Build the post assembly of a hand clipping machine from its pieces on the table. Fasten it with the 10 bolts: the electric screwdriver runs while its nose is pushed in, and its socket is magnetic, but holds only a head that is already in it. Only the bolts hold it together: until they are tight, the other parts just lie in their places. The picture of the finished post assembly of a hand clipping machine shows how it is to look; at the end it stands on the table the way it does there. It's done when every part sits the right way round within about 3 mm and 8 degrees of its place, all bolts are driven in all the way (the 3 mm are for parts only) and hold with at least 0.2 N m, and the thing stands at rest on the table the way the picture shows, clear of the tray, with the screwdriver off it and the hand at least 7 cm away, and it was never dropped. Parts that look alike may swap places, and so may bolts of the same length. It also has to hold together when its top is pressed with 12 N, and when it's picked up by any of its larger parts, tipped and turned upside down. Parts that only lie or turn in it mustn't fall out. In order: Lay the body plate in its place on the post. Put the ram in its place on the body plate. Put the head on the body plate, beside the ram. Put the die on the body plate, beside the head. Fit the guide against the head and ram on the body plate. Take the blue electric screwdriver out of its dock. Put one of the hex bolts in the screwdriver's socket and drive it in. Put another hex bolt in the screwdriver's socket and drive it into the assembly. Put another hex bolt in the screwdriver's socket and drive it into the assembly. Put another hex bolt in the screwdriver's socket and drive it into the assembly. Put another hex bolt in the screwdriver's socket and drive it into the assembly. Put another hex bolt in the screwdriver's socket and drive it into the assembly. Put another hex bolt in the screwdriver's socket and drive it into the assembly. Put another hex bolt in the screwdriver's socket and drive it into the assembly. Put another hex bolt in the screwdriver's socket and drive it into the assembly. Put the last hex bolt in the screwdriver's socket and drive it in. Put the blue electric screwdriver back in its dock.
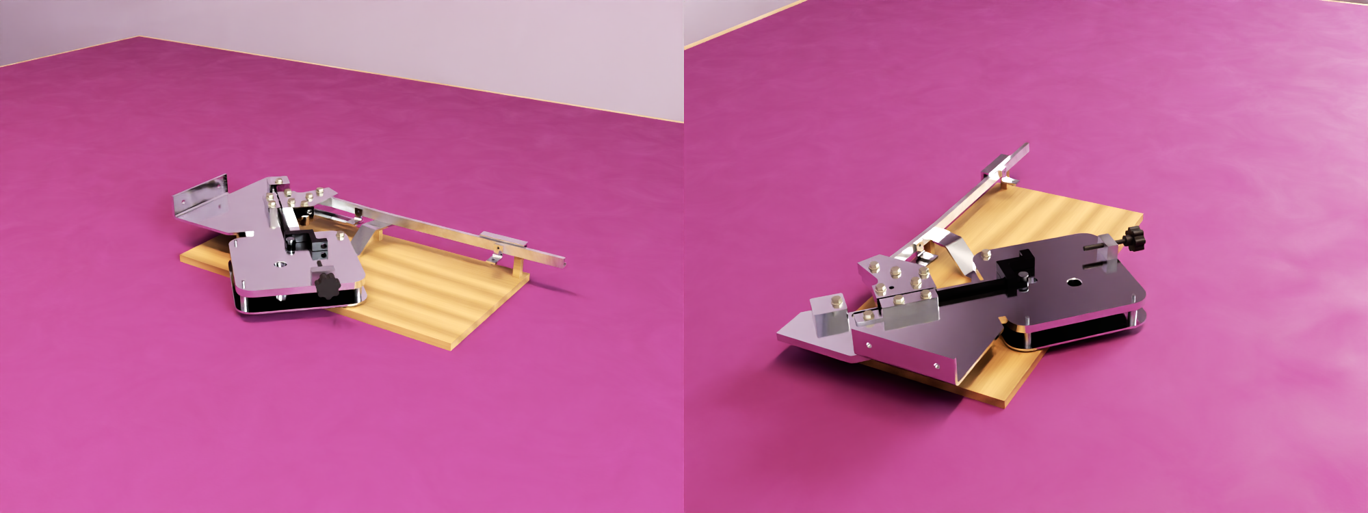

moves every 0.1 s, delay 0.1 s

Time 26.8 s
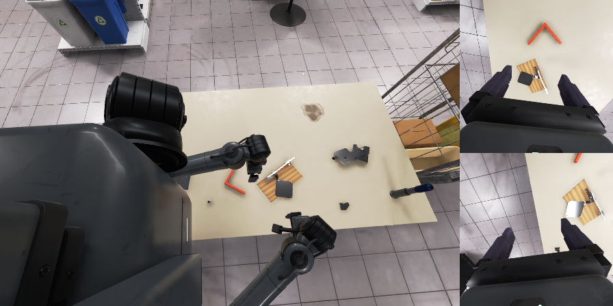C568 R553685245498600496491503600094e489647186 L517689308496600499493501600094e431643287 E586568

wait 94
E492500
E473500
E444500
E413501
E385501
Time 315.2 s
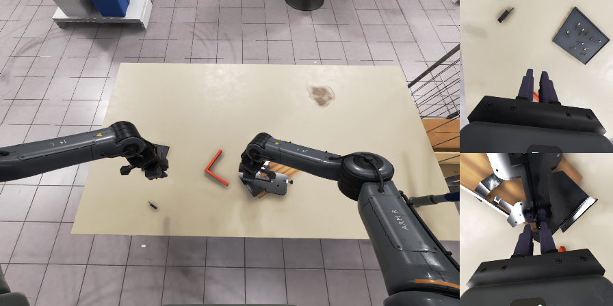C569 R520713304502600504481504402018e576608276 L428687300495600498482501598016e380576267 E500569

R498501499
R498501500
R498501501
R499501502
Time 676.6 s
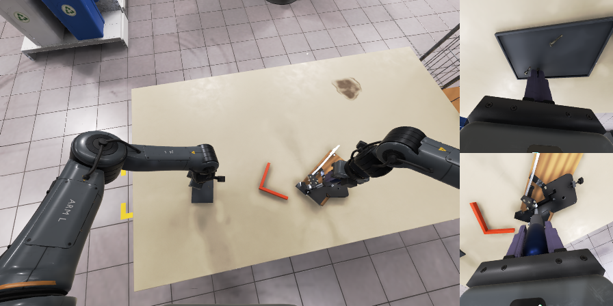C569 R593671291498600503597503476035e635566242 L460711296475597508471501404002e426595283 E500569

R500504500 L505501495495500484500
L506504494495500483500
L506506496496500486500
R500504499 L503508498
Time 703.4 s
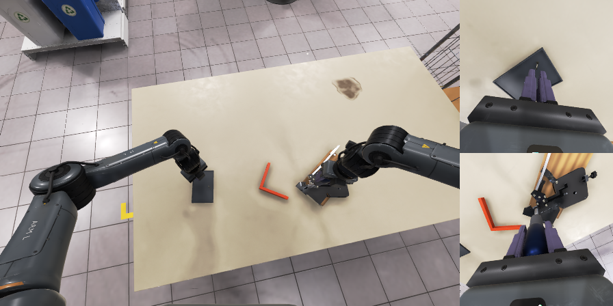C569 R584670291498600504597503476035e632565248 L462706302500600499569501572009e402608269 E500569

Re502507496
R500500500
R500502500
R500501500 L501501500
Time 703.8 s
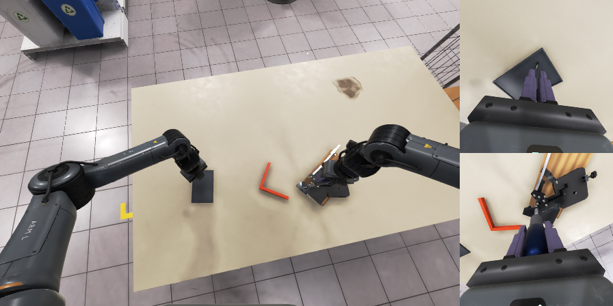C569 R584669291498600504597503476035e633566247 L462705302500600499569501572009e402608269 E500569

R500502500 L501507500500498500500
R500503500 L501513499500496500500
R500503500 L500515500500496500500
R500503499 L500513501
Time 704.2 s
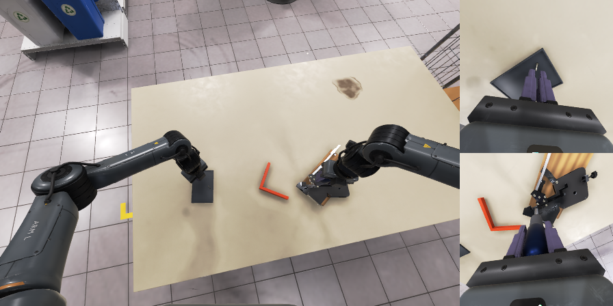C569 R584670291498600503597503476035e633566247 L463708302500600499567501574009e403609268 E500569

L500509500500499500500
R500503499 L500505499
L499502500
R500504500 L499501500500500500497
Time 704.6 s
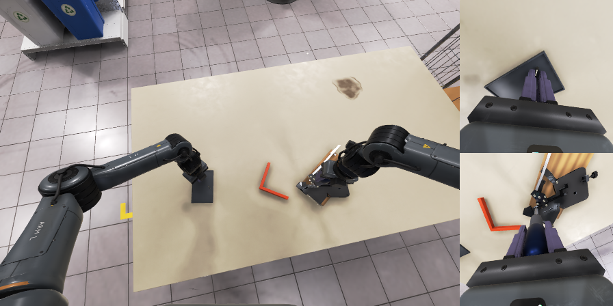C569 R584670291498600504597503476035e633566247 L463712302500600499565501576009e404611268 E500569

hold
hold
R500503499 L499501500500500500497
hold
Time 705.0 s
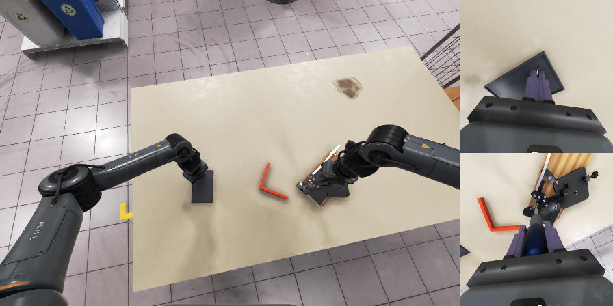C569 R584670291498600503597503476035e632566247 L463712302500600499565501576002e404611268 E500569

R500504499
L499501499500500500507
hold
hold
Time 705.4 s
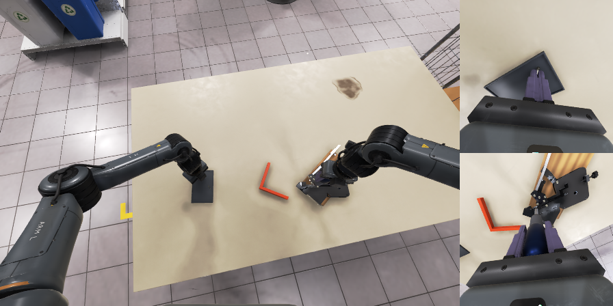C569 R584670291498600503597503476035e632566247 L463712302500600499565501576001e404611268 E500569

hold
hold
hold
hold
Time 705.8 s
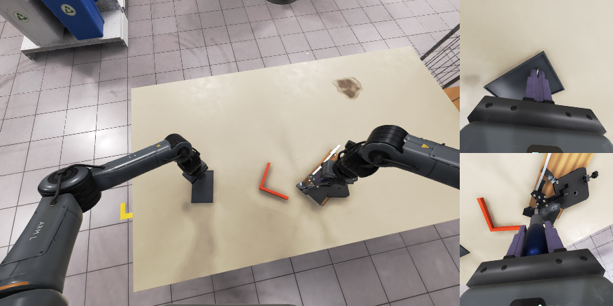C569 R584670291498600503597503476035e632566247 L463712302500600499565501576002e404611268 E500569

hold
hold
hold
hold
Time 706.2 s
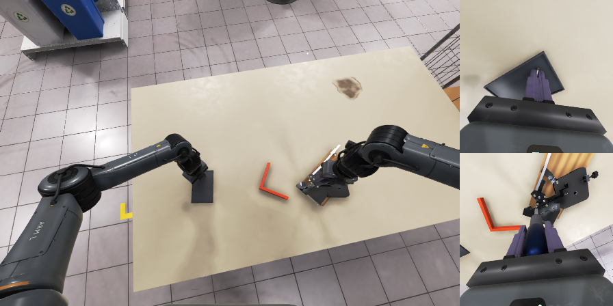C569 R584670291498600503597503476035e632566247 L463712302500600499565501576002e404611268 E500569

hold
hold
hold
L499499499
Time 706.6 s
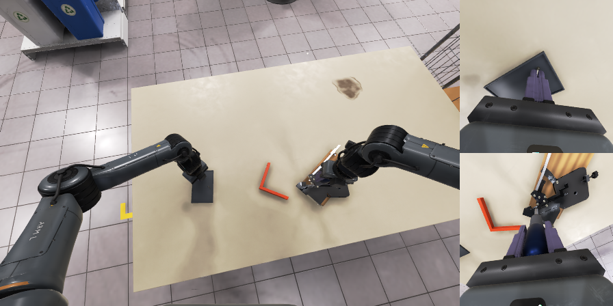C569 R584670291498600503597503476035e632566247 L463712302500600499565501576002e404611268 E500569

L499493500
L499484500500501499500
L500475499501505497500
L503474498503511493500
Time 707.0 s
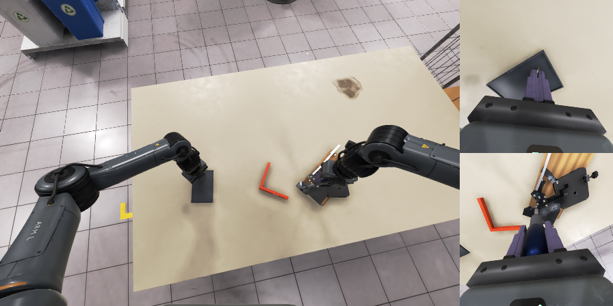C569 R584670291498600503597503476035e632566247 L463709302501600499566500575002e403610268 E500569

R500504499 L508483499506520487500
L511493498509526483500
R500505499 L511498497511527482500
L511499497514527482500
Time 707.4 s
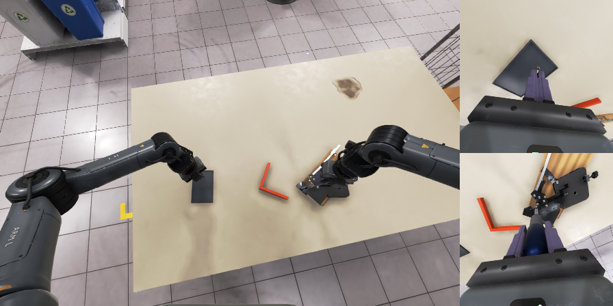C569 R584670291498600503597503476035e632566247 L466701302518598505582482554002e392606264 E500569

L511498497516527483500
L511497497518526483500
L512498497520525484500
R500504499 L512499496521523484500
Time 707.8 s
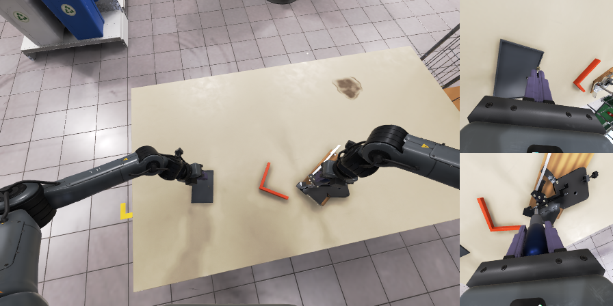C569 R584670291498600503597503476035e632566247 L472700300546588513587452511002e383606256 E500569

L511498496523522485500
L510498497525521485500e493503488
L510498497526519486500
L510497497527517487500
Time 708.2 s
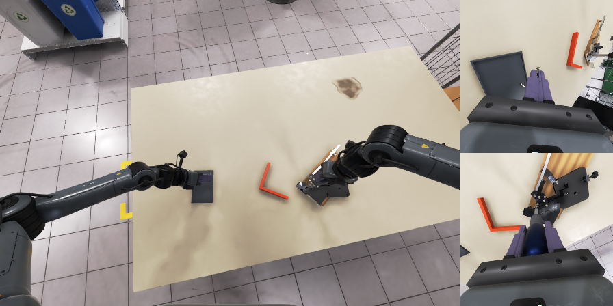C569 R584670291498600503597503476035e632566248 L477698298570568520570439464002e378607250 E500569

L510497496529516487500
L509497496530514487500
L508497496530512488500
L509496497531510488500
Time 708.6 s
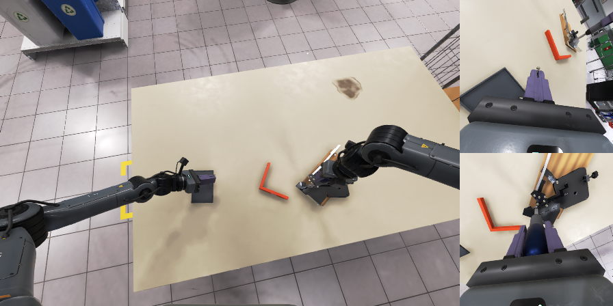C569 R584671291498600503597503476035e632567248 L481697296587543525546452425002e379612246 E500569

L509495497532509488500
L510498497530506490500
L515504500524503492500
L520508503516502494500
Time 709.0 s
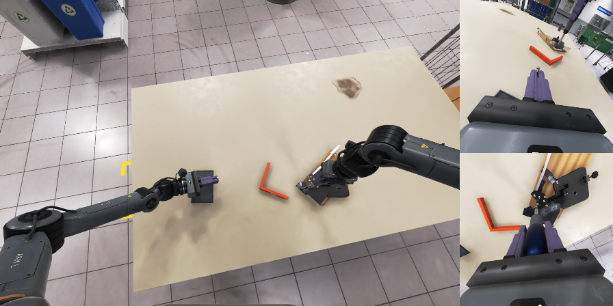C569 R584671291498600503597503476035e632567248 L485695294595515527529487405002e385621243 E500569

L518508504508501497500
L511506504
hold
hold
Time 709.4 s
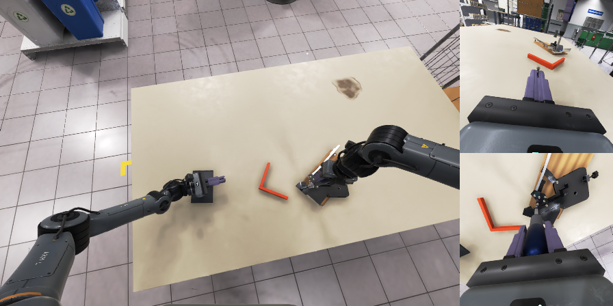C569 R584671291497600503597503476035e632567247 L492699295596505526526500404002e395628243 E500569

hold
hold
hold
hold
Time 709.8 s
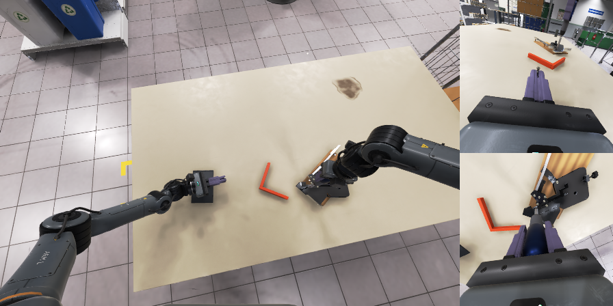C569 R584671291498600503597503476035e632567248 L492699295596506526527500404002e395628244 E500569

hold
hold
R501504499
hold
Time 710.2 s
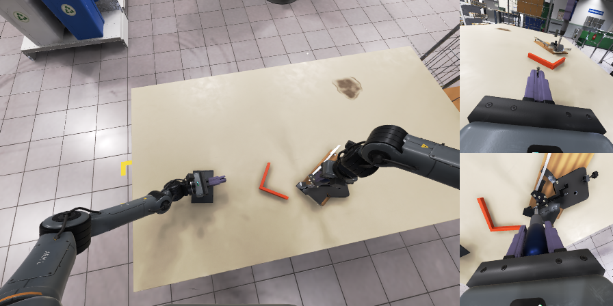C569 R584671291498600503597503476035e632567247 L492699295596506526527500404002e395628244 E500569

R500504500
hold
R499504499
hold
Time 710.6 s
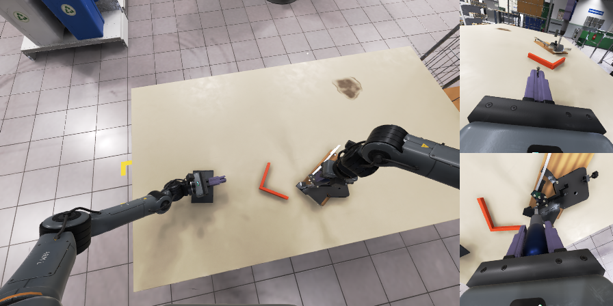C569 R584671291498600503597503476035e632567248 L492699295596506526527500404002e395628244 E500569

R499504498
R500505498
R501504498
hold
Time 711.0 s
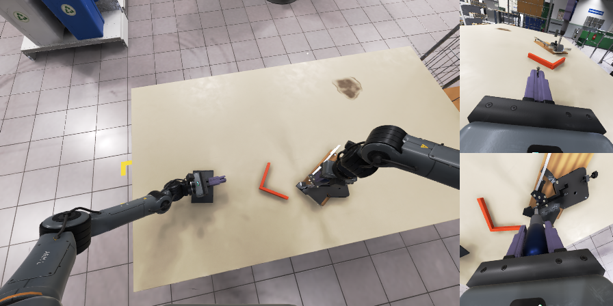C569 R583671291498600504597503476035e632567248 L492699295596506526527500404002e395628244 E500569

R501505499
R501504500
R500504500
R499504500
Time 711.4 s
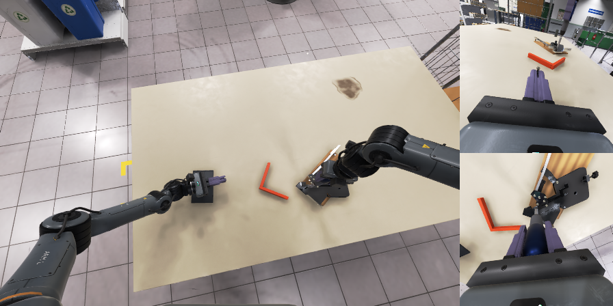C569 R584671291497600503597504476035e633567247 L492699295596506526527500404002e395628244 E500569

hold
R499504499
R499504498
hold
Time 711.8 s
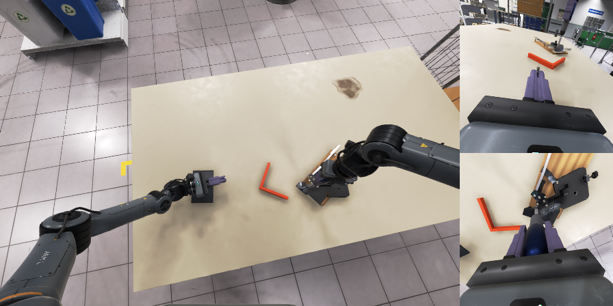C569 R583671291498600503597503476035e632567248 L492699295596506526527500404002e395628244 E500569

R501505499
hold
hold
hold
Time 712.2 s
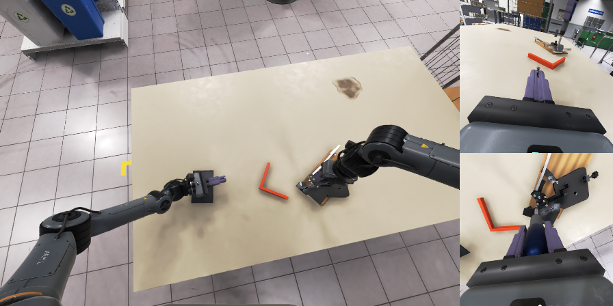C569 R584671291498600503597503476035e632567247 L492699295596506526527500404002e395628244 E500569

hold
Re506540482
hold
R501505498501501501500
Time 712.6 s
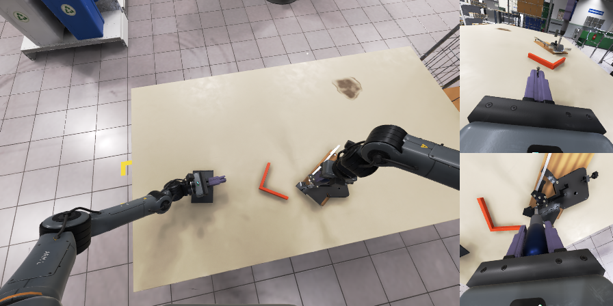C569 R583671291498600503597502477035e632570247 L492699295596506526527500404002e395628244 E500569

hold
hold
R500504500
hold
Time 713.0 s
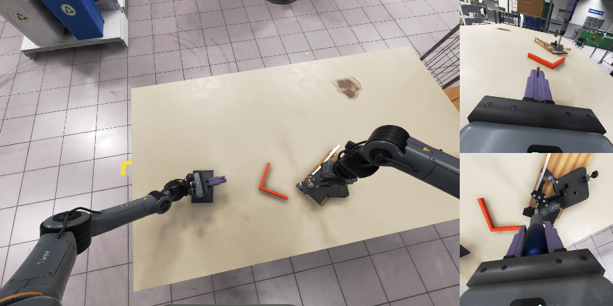C569 R584671291497600504597503476035e634577243 L492699295596506526527500404002e395628244 E500569

R500505499
hold
hold
hold
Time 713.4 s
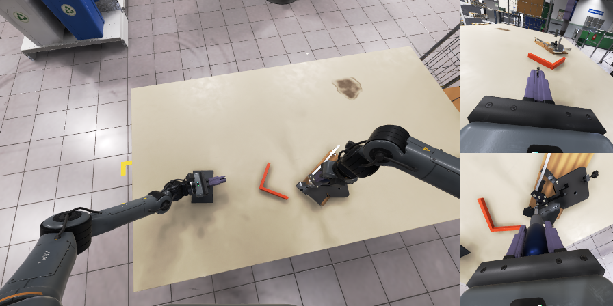C569 R584671291497600503597503476035e634576243 L492699295596506526527500404002e395628244 E500569

hold
hold
R500504499
hold
